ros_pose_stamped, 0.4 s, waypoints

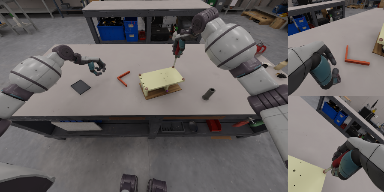R 899 -137 218, 0 -2 -100, 94 35 -1, 21, tips 19 35 153, 34 77 155, 9 77 154. L 746 409 99, -14 -41 -90, -98 19 6, 4, tips 25 -41 133, 26 -76 136, 9 -54 93. Base. Head 8 54. Camera 214 10 599, 58 8 -81, 14 -99 0
right_pose: {position: {x: 0.8991, y: -0.1371, z: 0.2184}, orientation: {x: 0.571, y: 0.821, z: -0.008, w: 0.004}}
right_gripper: {position: 0.0212}
right_thumb: {thumb_x: 0.0193, thumb_y: 0.0352, thumb_z: 0.1530}
right_index: {index_x: 0.0337, index_y: 0.0767, index_z: 0.1546}
right_middle: {middle_x: 0.0086, middle_y: 0.0769, middle_z: 0.1538}
left_pose: {position: {x: 0.7456, y: 0.4093, z: 0.0994}, orientation: {x: 0.625, y: -0.749, z: 0.114, w: 0.189}}
left_gripper: {position: 0.0039}
left_thumb: {thumb_x: 0.0245, thumb_y: -0.0405, thumb_z: 0.1329}
left_index: {index_x: 0.0264, index_y: -0.0757, index_z: 0.1355}
left_middle: {middle_x: 0.0088, middle_y: -0.0539, middle_z: 0.0926}
base: {forward: 0.0000, left: 0.0000, turn_left: 0.000}
head: {pan: 0.140, tilt: 0.942}

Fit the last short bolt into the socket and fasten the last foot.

right_pose: {position: {x: 0.9021, y: -0.1376, z: 0.2146}, orientation: {x: 0.571, y: 0.821, z: -0.007, w: 0.004}}
right_gripper: {position: 0.0064}
right_thumb: {thumb_x: 0.0238, thumb_y: 0.0614, thumb_z: 0.1450}
right_index: {index_x: 0.0308, index_y: 0.0635, index_z: 0.1505}
right_middle: {middle_x: 0.0084, middle_y: 0.0697, middle_z: 0.1506}
left_pose: {position: {x: 0.7464, y: 0.4094, z: 0.0987}, orientation: {x: 0.625, y: -0.749, z: 0.114, w: 0.189}}
left_thumb: {thumb_x: 0.0245, thumb_y: -0.0406, thumb_z: 0.1329}
left_index: {index_x: 0.0264, index_y: -0.0764, index_z: 0.1349}
left_middle: {middle_x: 0.0088, middle_y: -0.0541, middle_z: 0.0921}
head: {pan: 0.138, tilt: 0.942}
